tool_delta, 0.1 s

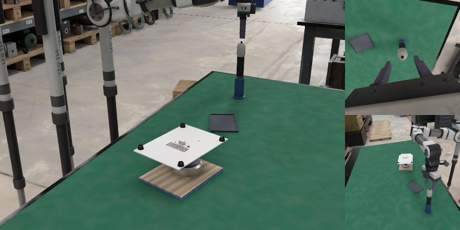R 270 401 1704, 0 100 0, 13 0 99, 60. Base. Camera 670, 0 40 92, 100 1 0

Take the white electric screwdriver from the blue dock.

R500500530500500500492
